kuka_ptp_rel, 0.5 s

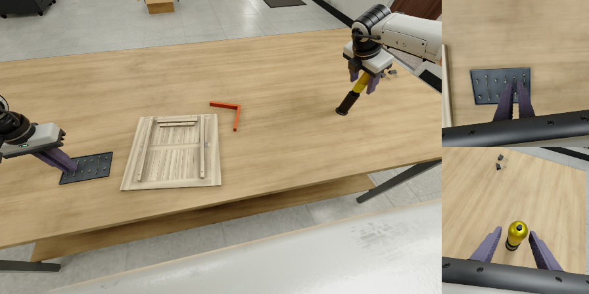R joints 89 50 -102 52 -118 77 -91, 584 -627 134, 10 -57 -82, -99 -17 0, 64. L joints 64 56 -72 79 -104 83 -153, 511 394 34, 2 0 -100, -9 100 -1, 10. Torso joints 340. Base. Head -12 55. Camera 141 -15 538, 56 -12 -82, -21 -98 0

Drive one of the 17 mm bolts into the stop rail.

R: PTP_REL {A1 0.00, A2 0.05, A3 0.00, A4 0.16, A5 -0.04, A6 0.02, A7 0.09}
R: GRIP(0.0)
